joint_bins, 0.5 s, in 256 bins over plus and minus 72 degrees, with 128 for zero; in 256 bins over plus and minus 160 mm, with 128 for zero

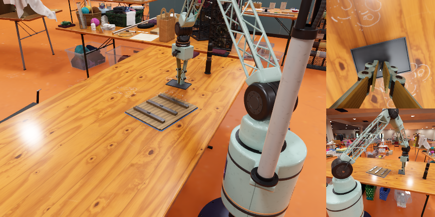R joints 42 42 102 0 35 -108, 609 -523 26, 1 0 -100, 92 -40 1, 14. Torso joints 5. Base. Camera -7 943 728, 39 -77 -50, -89 -46 1

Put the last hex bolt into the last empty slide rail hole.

128 128 128 128 128 128 0 128 128 128 128
